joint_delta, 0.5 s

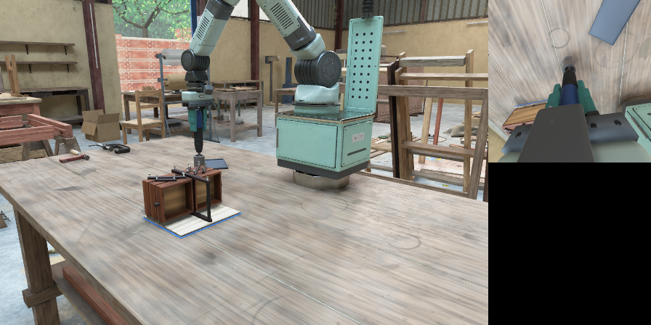R joints 11 38 -44 121 43 38 6, 281 -321 190, 0 0 -100, -100 3 0, 31. Camera 1030 668 389, -68 -69 -26, -71 70 -1

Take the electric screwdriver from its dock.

R359388413477354596532469
